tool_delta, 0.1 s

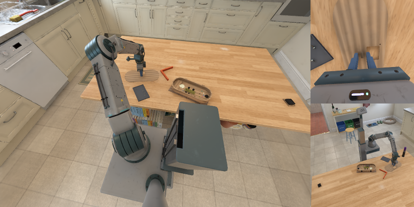R -121 639 708, 0 100 0, -5 0 100, 24. Base. Head -80 58. Camera 668, 0 85 53, 100 0 0

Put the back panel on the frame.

R499500508500500500500 B500500500 E501500
